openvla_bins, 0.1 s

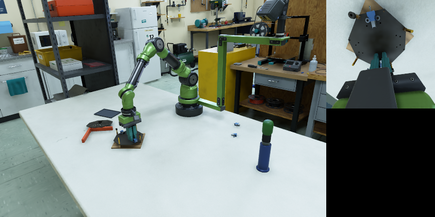R -149 139 1133, 7 92 38, 77 -29 57, 11. Camera 590, -6 -92 -38

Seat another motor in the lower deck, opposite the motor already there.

128 128 128 128 128 128 70
